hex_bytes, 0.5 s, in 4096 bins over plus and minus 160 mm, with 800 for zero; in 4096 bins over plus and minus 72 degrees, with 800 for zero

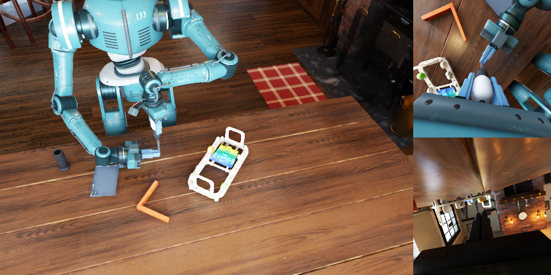R -179 1008 872, 95 20 26, -26 0 96, 2. L -170 863 874, 0 100 0, -55 0 84, 34. Base. Camera 1074, 2 72 69, 100 -2 0

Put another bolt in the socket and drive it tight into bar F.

8148067D5800800800EBB8007FE7F1800800800FFF800800800
